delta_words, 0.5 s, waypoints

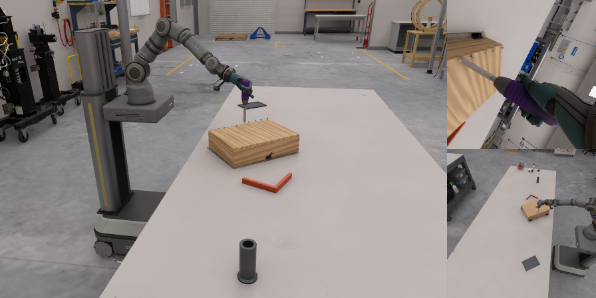R 103 376 1442, 28 44 -86, 94 5 33, 0, tips 55 80 66, 17 28 72, 4 22 57. Base. Camera 607, 0 40 92, 100 1 0

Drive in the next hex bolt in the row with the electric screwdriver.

R right 17 up 13 away 9 tipaway 0t499499501i501500492m501504492 B500500500
